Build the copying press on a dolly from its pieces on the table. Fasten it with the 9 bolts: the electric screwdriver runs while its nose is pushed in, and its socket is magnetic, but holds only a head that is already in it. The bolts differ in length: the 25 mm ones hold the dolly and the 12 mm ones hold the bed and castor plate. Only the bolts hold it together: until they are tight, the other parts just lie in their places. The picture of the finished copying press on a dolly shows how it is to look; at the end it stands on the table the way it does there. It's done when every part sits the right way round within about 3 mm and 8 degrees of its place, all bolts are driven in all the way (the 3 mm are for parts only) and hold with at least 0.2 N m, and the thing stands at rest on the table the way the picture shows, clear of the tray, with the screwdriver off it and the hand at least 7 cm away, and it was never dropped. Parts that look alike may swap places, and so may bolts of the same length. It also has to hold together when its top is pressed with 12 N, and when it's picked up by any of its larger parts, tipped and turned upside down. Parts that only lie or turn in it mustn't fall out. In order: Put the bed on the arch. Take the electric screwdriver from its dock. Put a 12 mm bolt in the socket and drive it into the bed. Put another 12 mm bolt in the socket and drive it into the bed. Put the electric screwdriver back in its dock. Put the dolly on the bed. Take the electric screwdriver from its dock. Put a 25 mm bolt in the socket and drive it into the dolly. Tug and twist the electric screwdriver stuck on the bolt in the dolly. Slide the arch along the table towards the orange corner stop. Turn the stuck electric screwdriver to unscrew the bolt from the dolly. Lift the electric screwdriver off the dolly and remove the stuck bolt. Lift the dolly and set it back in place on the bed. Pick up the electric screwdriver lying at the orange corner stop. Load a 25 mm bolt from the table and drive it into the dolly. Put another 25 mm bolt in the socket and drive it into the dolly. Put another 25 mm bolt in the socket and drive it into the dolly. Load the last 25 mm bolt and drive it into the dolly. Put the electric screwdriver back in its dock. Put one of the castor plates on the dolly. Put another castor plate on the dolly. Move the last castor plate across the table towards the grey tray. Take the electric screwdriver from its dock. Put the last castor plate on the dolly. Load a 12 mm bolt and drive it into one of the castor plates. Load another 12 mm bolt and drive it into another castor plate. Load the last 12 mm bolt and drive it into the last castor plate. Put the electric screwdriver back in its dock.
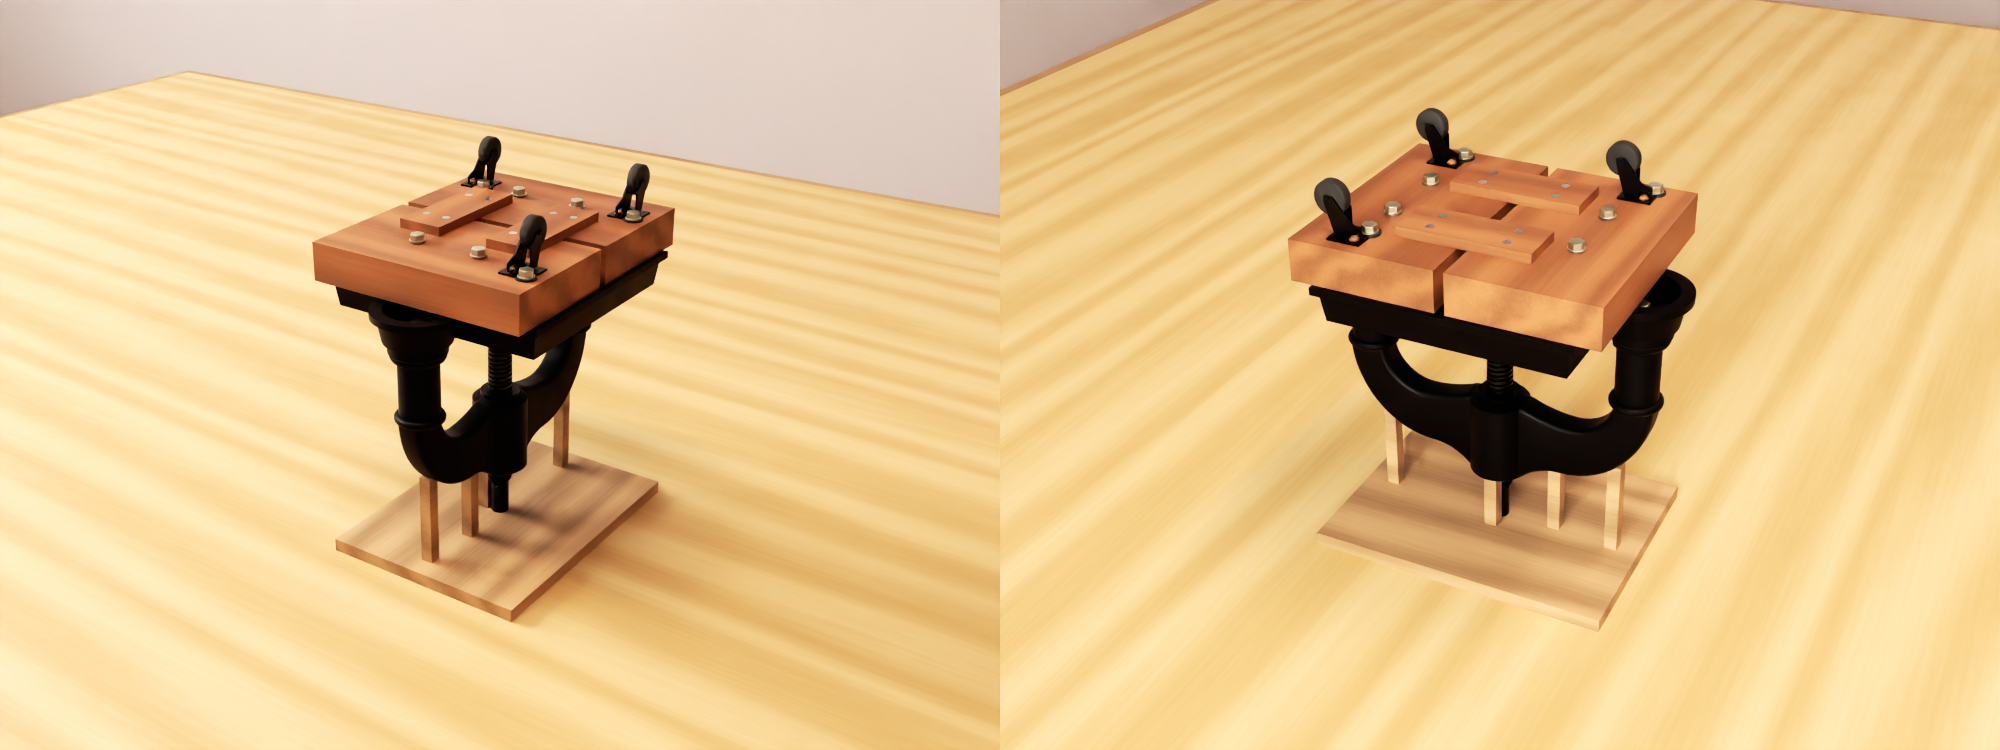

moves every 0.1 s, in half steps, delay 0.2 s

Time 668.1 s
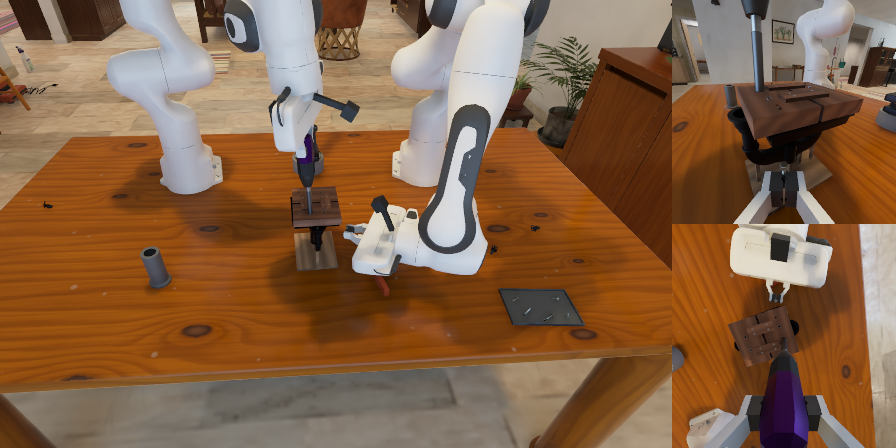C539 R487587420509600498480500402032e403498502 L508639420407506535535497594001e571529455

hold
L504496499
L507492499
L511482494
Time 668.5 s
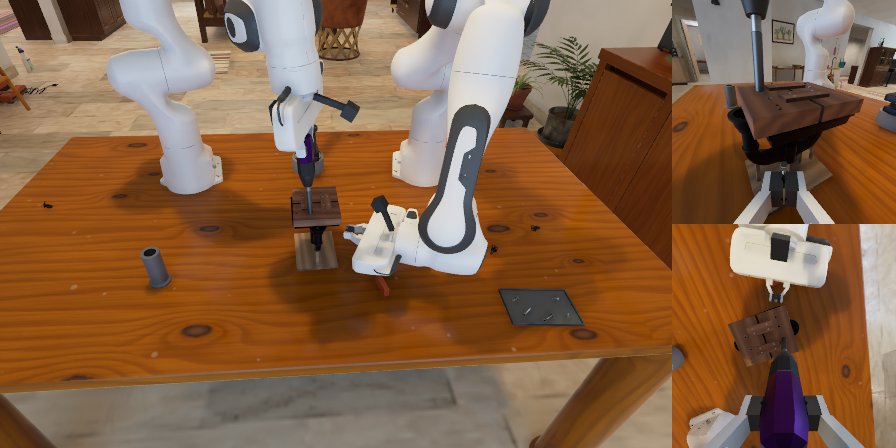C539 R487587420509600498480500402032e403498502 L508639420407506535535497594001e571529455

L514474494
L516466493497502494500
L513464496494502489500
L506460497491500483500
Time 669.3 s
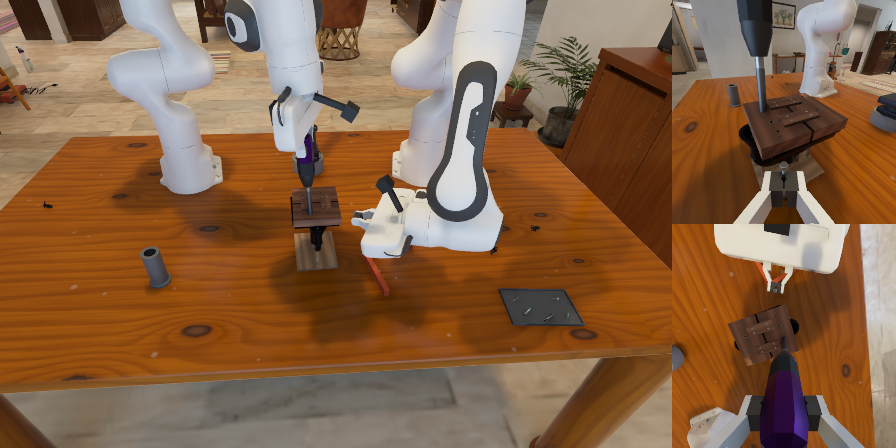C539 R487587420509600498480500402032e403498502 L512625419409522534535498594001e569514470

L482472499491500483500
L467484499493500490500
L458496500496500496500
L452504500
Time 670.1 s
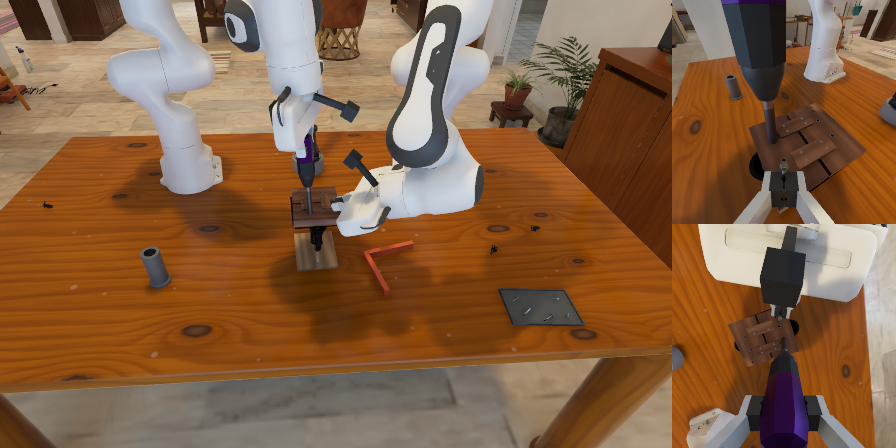C539 R487587420509600498480500402032e403498502 L500619418414539533535500593001e564509478

L483514500
L493514501
L497512500
L501510499
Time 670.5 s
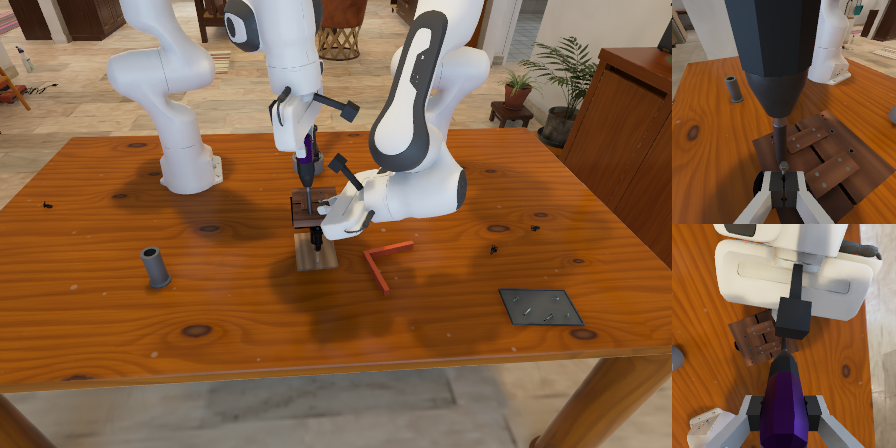C539 R487587420509600498480500402032e403498502 L494621418414539533535500594001e562511476

L501510501
L501506501
L500504500
L500506500
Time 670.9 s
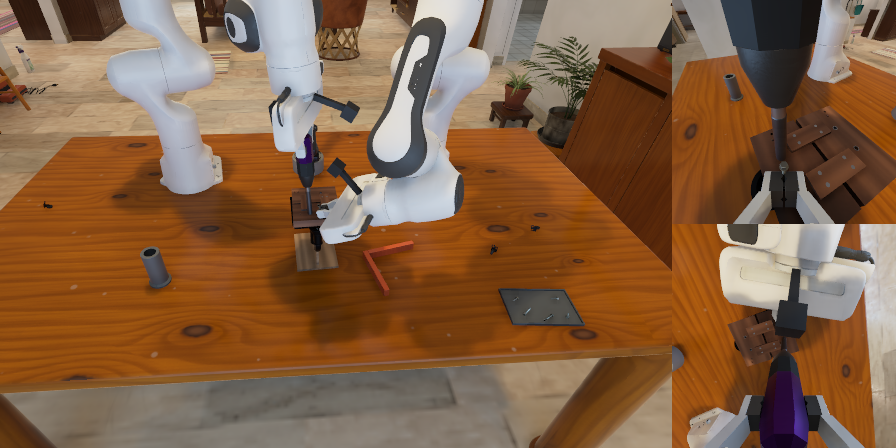C539 R487587420509600498480500402032e403498502 L494623418414538532535501594001e562512475

L500508500
L501510501
L501512501
L501514501
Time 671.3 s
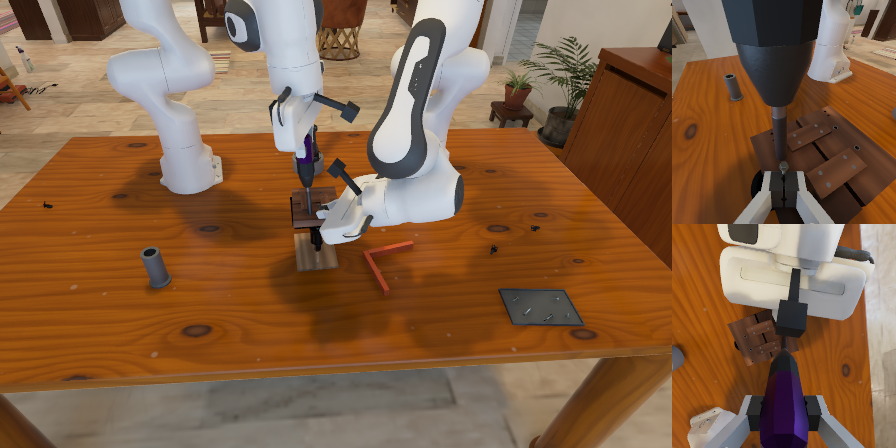C539 R487587420509600498480500402032e403498502 L493623418414538532535501594001e562512474

hold
hold
hold
hold
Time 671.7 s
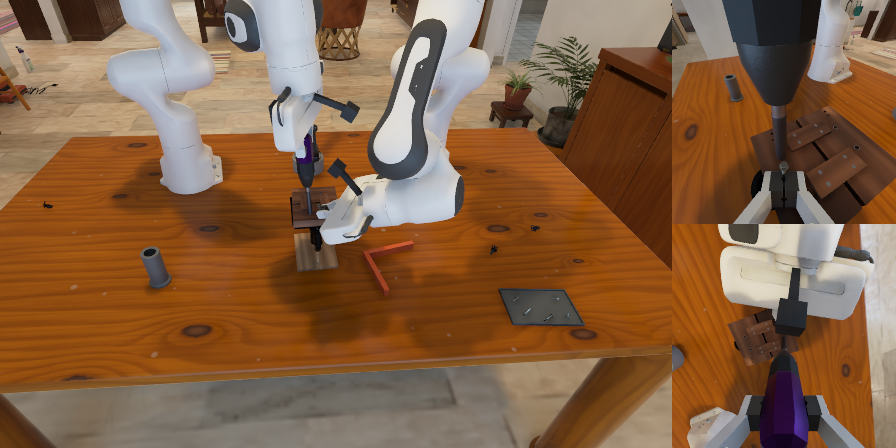C539 R487587420509600498480500402032e403498502 L494623418413538532535501594001e562512474

hold
hold
hold
hold
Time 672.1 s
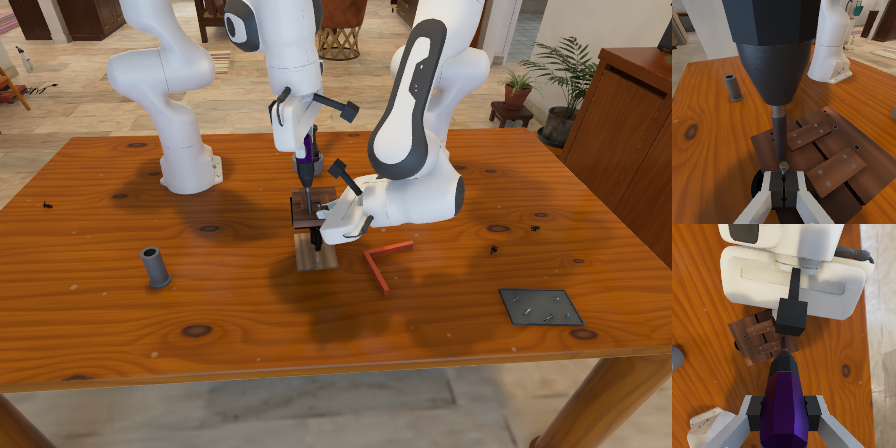C539 R487587420509600498480500402032e403498502 L494623418413538532535501594001e562512474

L500514503
R503502503
R501500501
R501500501503498500500
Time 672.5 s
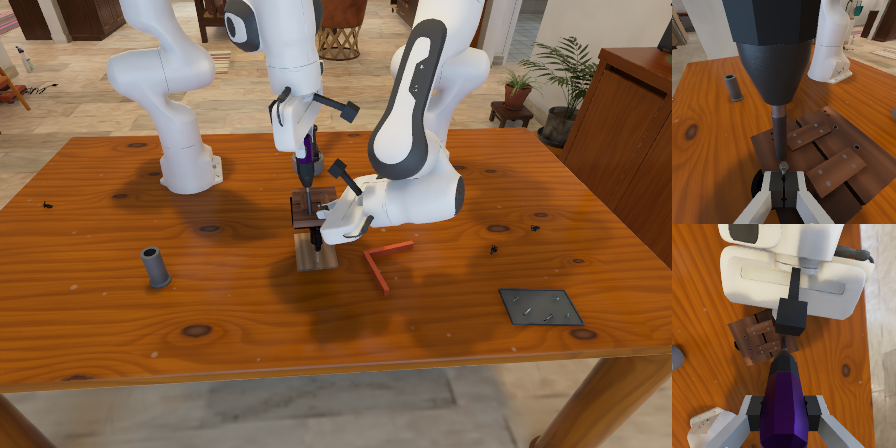C539 R487587420509600498480500402032e403498502 L494623418413538532535501594001e562512474

R501498501501494501500
R501498501501488501500
R500496503501482501500
R501496501501480501500
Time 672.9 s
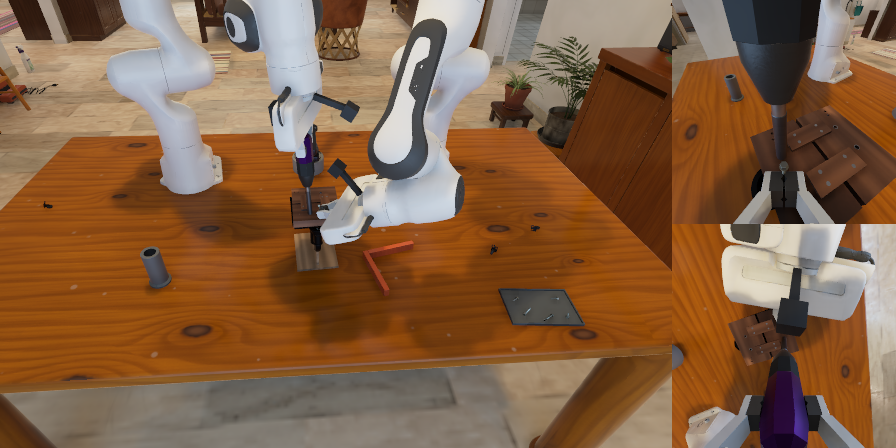C539 R487587420509600498482500402032e403498502 L494623418413538532535501594001e562512474

R501496501501478501500
R500494503501478501500
R500494503500478500500
R501494504501478501500
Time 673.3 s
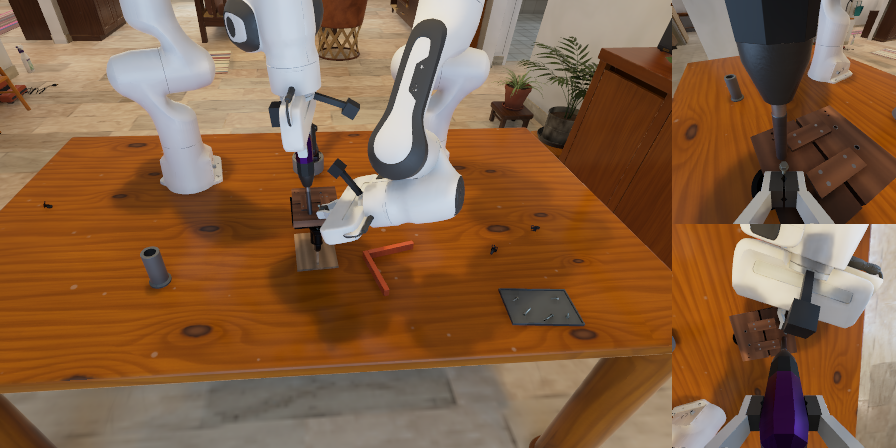C539 R487587420509600499498499400032e403498502 L494623418413538532535501594001e562512474

R503492503501478501500
R501492501501480501500
R501492501501484501500
R501492501503488500500
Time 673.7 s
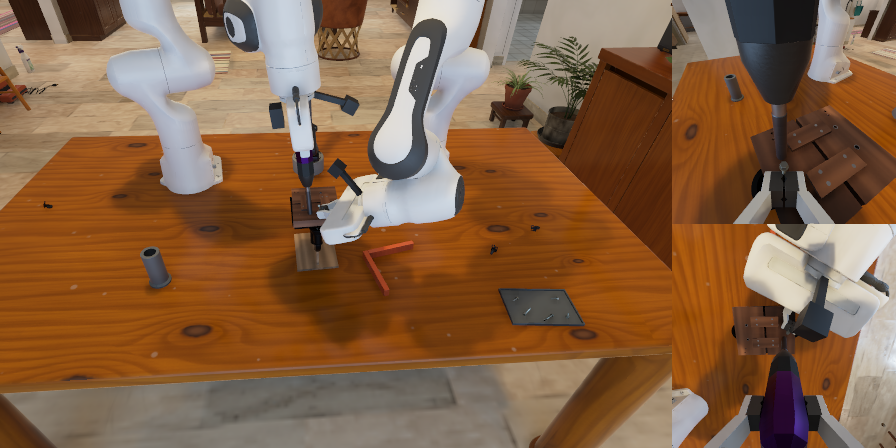C539 R487587420509600499512498401032e403498501 L494623418413538532535501594001e562512474

hold
hold
hold
hold
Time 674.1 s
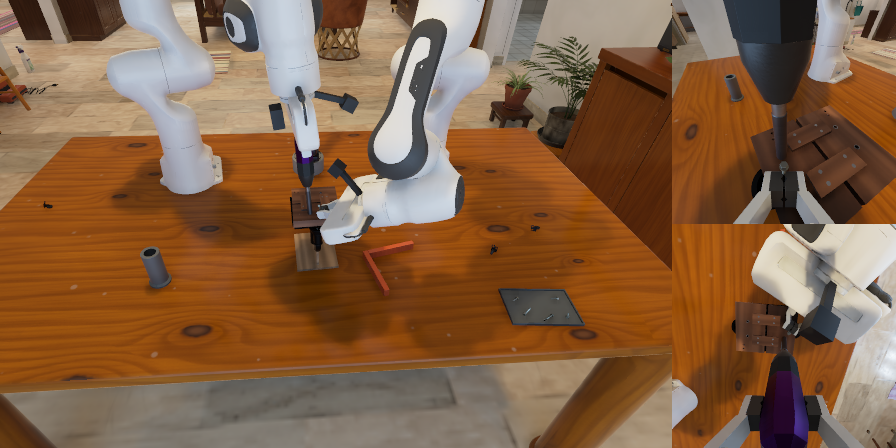C539 R487587420509600500521498402032e403498501 L494623418413538532535501594001e562512474

hold
hold
hold
hold
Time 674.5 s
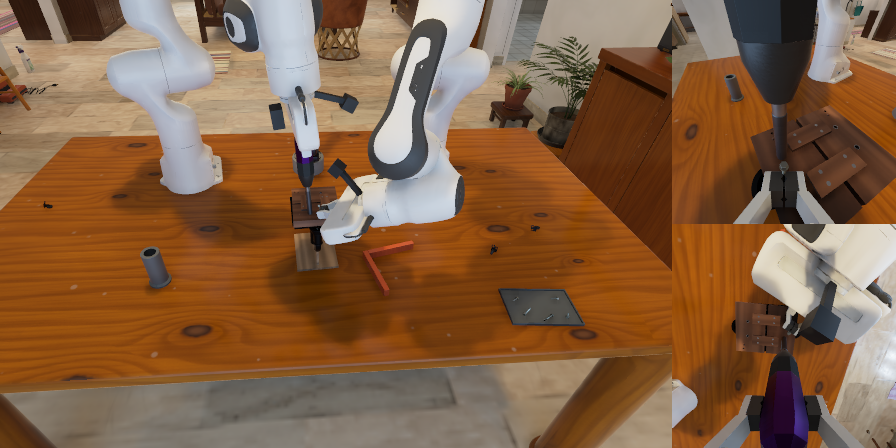C539 R487587420509600500521498402032e403498501 L494623418413538532535501594001e562512474

hold
hold
hold
hold
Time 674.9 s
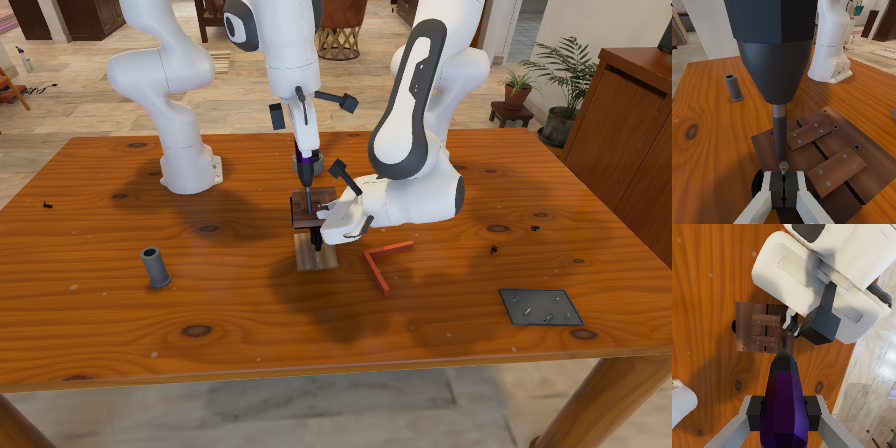C539 R487587420509600500521498402032e403498501 L494623418413538532535501594001e562512474

R501492501
hold
hold
hold
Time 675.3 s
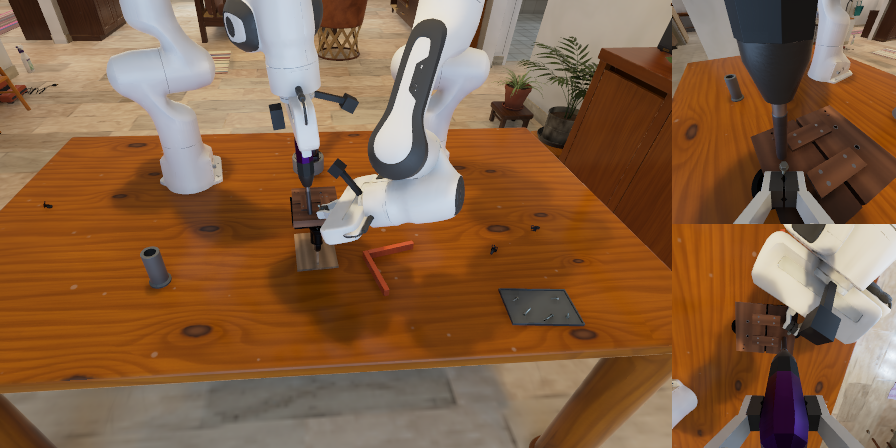C539 R487587420509600500521498402032e403498501 L494623418413538532535501594001e562512474

hold
hold
hold
hold
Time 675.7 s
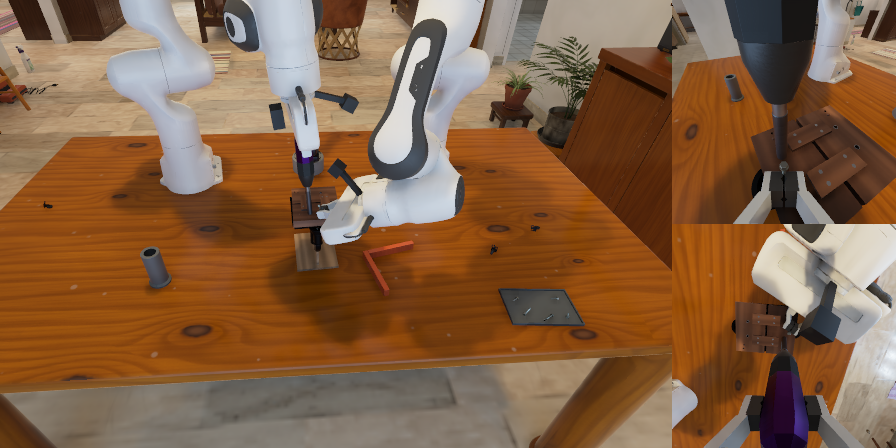C539 R487587420509600500521498402032e403498501 L494623418413538532535501594001e562512474

hold
hold
hold
hold
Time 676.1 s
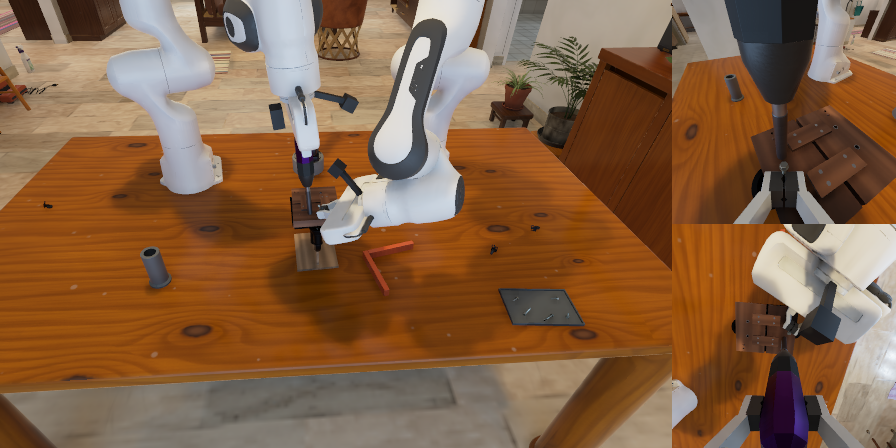C539 R487587420509600500521498402032e403498501 L494623418413538532535501594001e562512474

hold
hold
hold
hold
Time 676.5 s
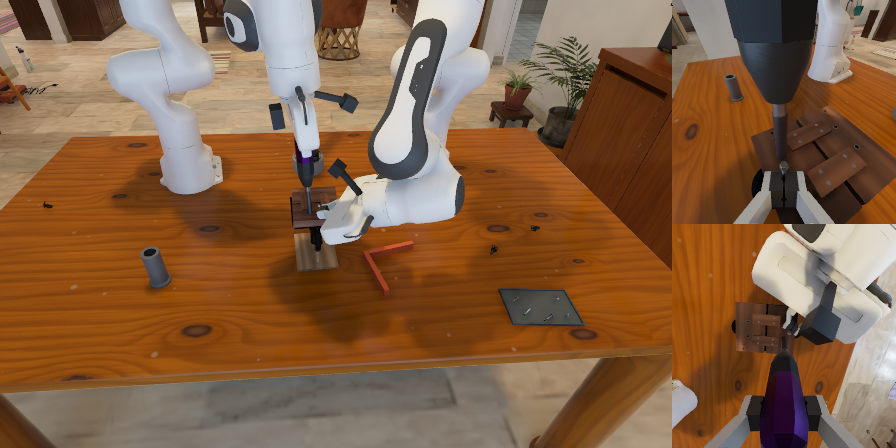C539 R487587420509600500521498402032e402498501 L494623418413538532535501594001e562512474

hold
hold
hold
hold
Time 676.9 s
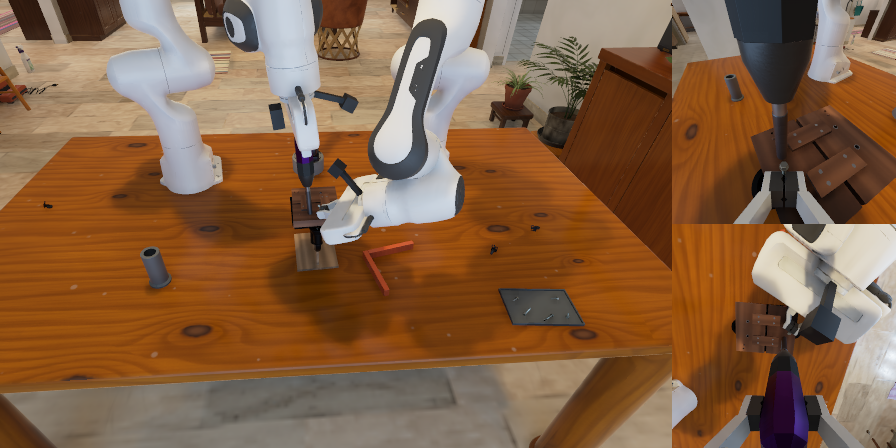C539 R487587420509600500521498402032e402498501 L494623418413538532535501594001e562512474

hold
hold
hold
hold
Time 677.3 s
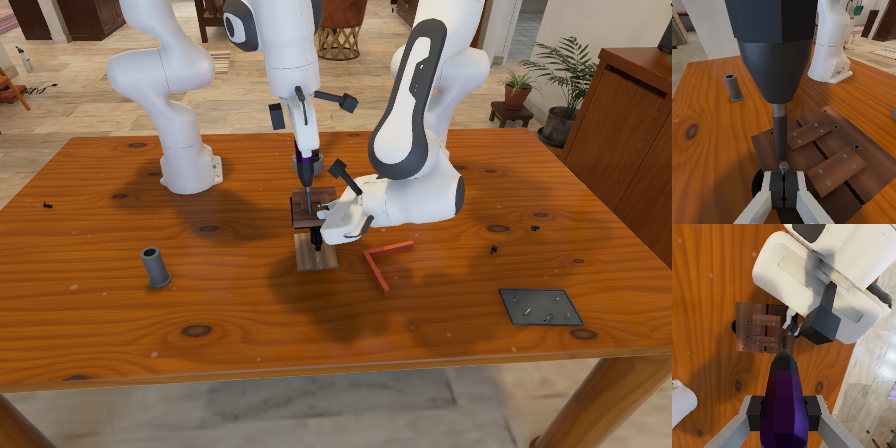C539 R487587420510600500521498402032e402498502 L494623418413538532535501594001e562512474

hold
hold
hold
hold
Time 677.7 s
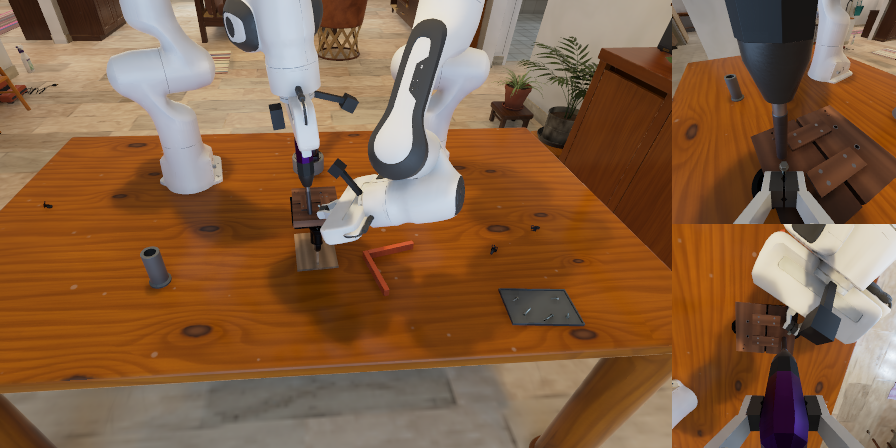C539 R487587420509600500521498402032e402498501 L494623418413538532535501594001e562512474

hold
hold
hold
hold
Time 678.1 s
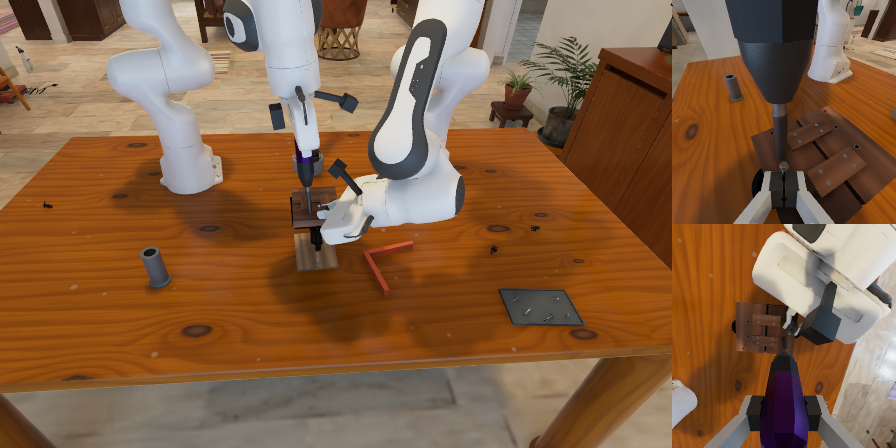C539 R487587420509600500521498402032e402498501 L494623418413538532535501594001e562512474

hold
hold
hold
hold
